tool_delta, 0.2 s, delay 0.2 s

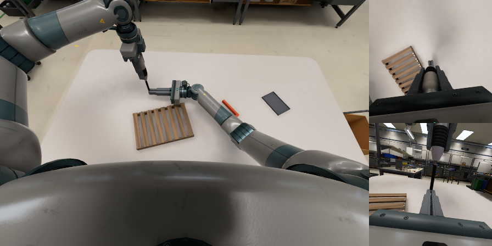R -187 615 476, -100 6 6, 6 0 100, 3. L -196 476 477, 0 100 0, 5 0 100, 36. Base. Camera 709, 0 91 42, 100 0 0

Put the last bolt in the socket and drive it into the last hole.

R502500500500501500502 L500500499500500500465 B500500500
